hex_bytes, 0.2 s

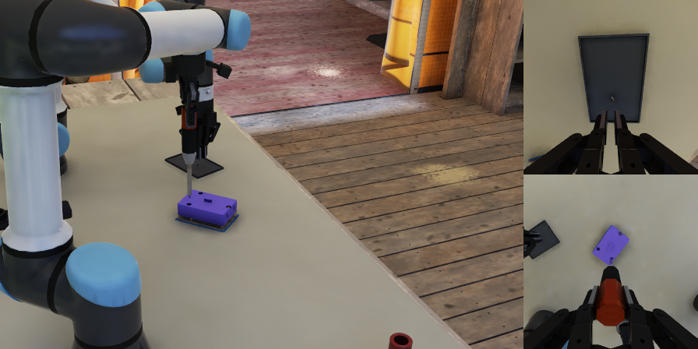R -141 595 1461, 0 100 1, 26 1 -97, 32. L -137 816 1740, 3 100 -9, 73 4 68, 10. Camera 876, 2 45 89, 100 -4 0

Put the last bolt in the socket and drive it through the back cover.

800800800800800800BBC80780A8287C087090CE1F
